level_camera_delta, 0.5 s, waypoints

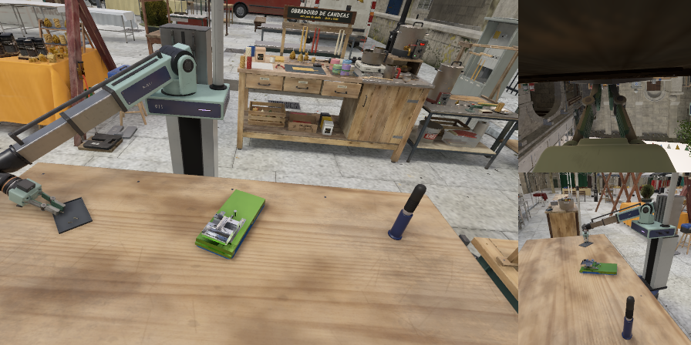R -643 665 666, 87 47 -14, 17 -1 99, 11. Base. Camera 686, 4 57 82, 100 -8 0

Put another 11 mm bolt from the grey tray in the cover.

R501493500500500500489
